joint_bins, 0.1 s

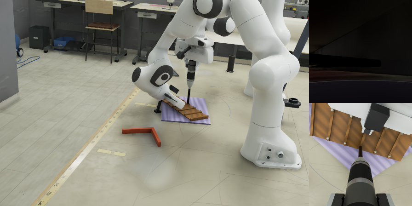R joints 47 0 -1 138 0 42 -13, 395 -5 209, 0 0 -100, 87 -50 0, 37. L joints 27 38 -2 117 57 68 24, 440 35 35, -60 -56 -57, 67 -74 0, 0. Camera 202 1715 701, 19 -91 -37, -97 -23 7

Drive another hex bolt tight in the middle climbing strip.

128 128 128 128 128 128 128 0 128 128 128 128 128 128 128 1
